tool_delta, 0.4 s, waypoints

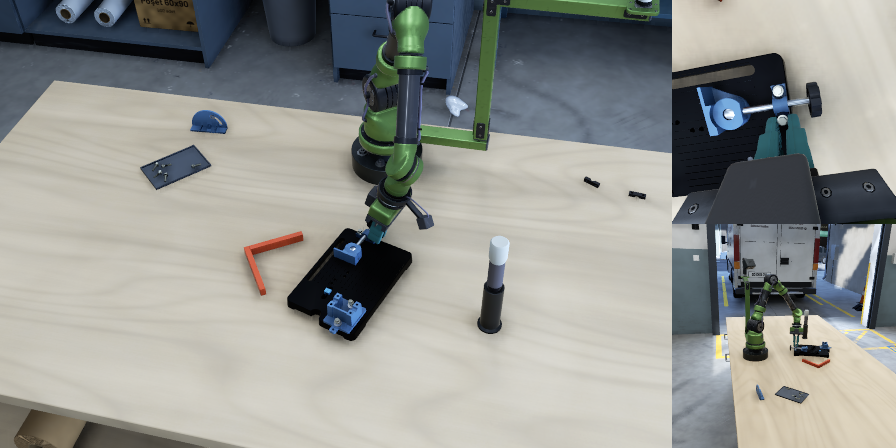R 25 1236 1231, -25 96 14, 52 1 86, 11. Camera 1287, -4 70 71, 100 5 0

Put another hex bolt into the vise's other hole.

R499500503500500500489
